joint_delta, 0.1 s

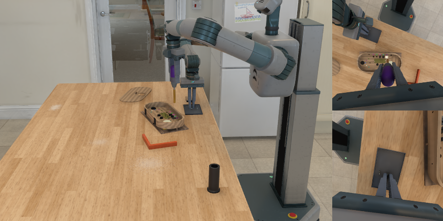R joints 92 35 -106 132 -99 79 4, 434 -136 775, 0 -2 -100, 100 5 0, 8. L joints 118 25 -105 105 -64 81 -75, 540 66 993, -3 -2 -100, -50 87 0, 34. Torso joints 588. Base. Camera 646 1947 1562, -3 -93 -36, -100 4 -1

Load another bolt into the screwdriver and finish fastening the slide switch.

R500501500500501500498497 L501500500500500501500490 B500500500
